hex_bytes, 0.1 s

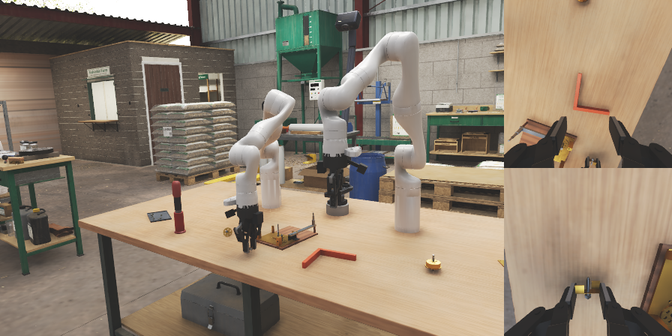R -33 500 1308, 0 100 0, 61 0 79, 33. L 246 326 1208, 0 100 0, -39 0 -92, 60. Camera 1297, -1 18 98, 100 5 0

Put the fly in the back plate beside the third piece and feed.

7F381A75D8047B0707FF08008008008008008004D9
